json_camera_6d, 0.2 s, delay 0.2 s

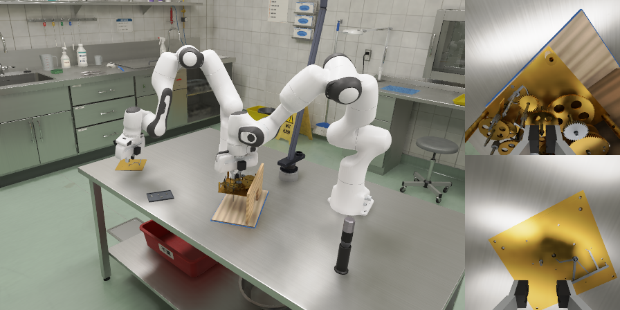R -544 19 2011, -18 87 45, 42 -35 84, 31. L 15 89 1650, -4 93 37, 85 -16 50, 7. Camera 858, 3 -92 -39
{"right": {"position": [-0.544, 0.019, 2.011], "rotation": [-0.891, -0.339, 0.303, 0.418, -0.349, 0.839], "gripper": 0.031}, "left": {"position": [0.015, 0.089, 1.650], "rotation": [-0.519, -0.340, 0.784, 0.854, -0.162, 0.495], "gripper": 0.007}}

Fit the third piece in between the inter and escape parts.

{"right": {"position": [-0.544, 0.019, 2.011], "rotation": [-0.891, -0.339, 0.303, 0.418, -0.348, 0.839], "gripper": 0.031}, "left": {"position": [0.014, 0.089, 1.649], "rotation": [-0.395, -0.366, 0.843, 0.918, -0.113, 0.381], "gripper": 0.008}}
